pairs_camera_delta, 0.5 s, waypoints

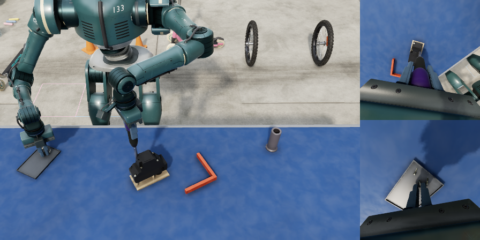R -543 130 1291, -4 72 70, 89 -29 35, 7. L -159 36 1049, 2 70 71, -52 -60 60, 35. Base. Camera 1035, -1 -69 -72

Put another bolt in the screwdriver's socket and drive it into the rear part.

R: position x=+1 y=+3 z=+4 rotation rx=+0.1 ry=+0.0 rz=+0.0 grip=-3 | L: position x=+0 y=+5 z=+5 rotation rx=+0.2 ry=+0.0 rz=+0.0 grip=-35
